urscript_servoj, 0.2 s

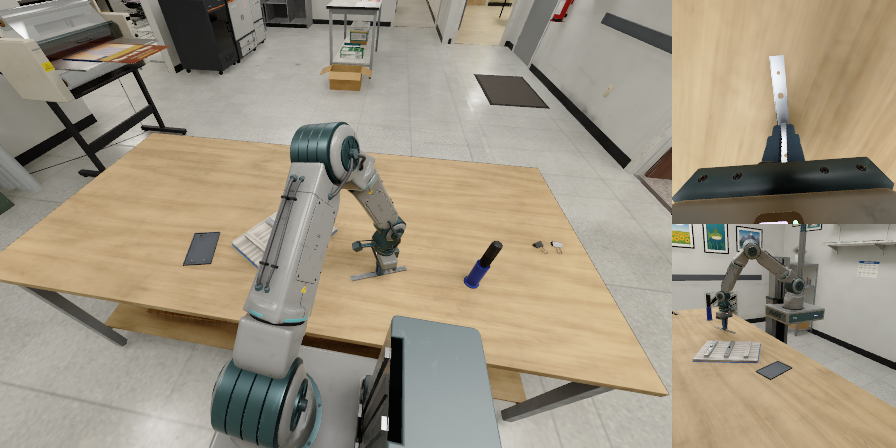R joints 94 51 -23 107 38 29 14, -119 -453 19, 0 0 -100, 39 -92 0, 7. Torso joints 533. Base. Head -80 47. Camera -63 71 785, 12 -67 -73, -98 -17 0
servoj([1.6440, 0.8962, -0.3945, 1.8719, 0.6637, 0.5047, 0.2428])
rq_move(240)
set_torso([0.533])
set_base([0.000, 0.000, 0.0000])
set_head([-1.3954, 0.8162])

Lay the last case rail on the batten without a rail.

servoj([1.6411, 0.8903, -0.3985, 1.8737, 0.6610, 0.5094, 0.2451])
rq_move(254)
